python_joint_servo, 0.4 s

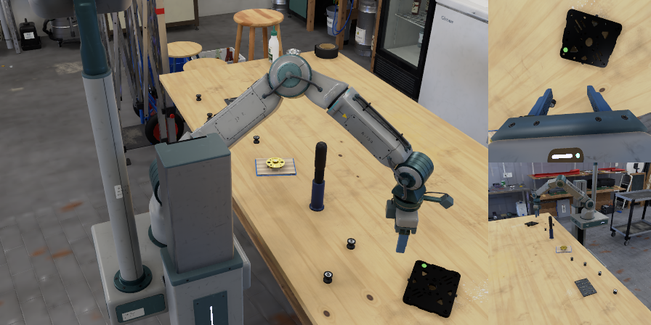R joints 94 46 -40 90 43 59 -28, -195 -510 136, 11 -9 -99, -85 51 -14, 68. Torso joints 492. Base. Camera -995 210 1006, 79 -30 -54, -36 -93 -1
arm.servo_j([1.633, 0.803, -0.693, 1.574, 0.747, 1.031, -0.482])
arm.gripper.move(0.068)
torso.move(0.492)
base.move(0.000, 0.000, 0.000)

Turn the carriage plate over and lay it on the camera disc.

arm.servo_j([1.778, 1.019, -0.681, 1.313, 0.841, 1.069, -0.286])
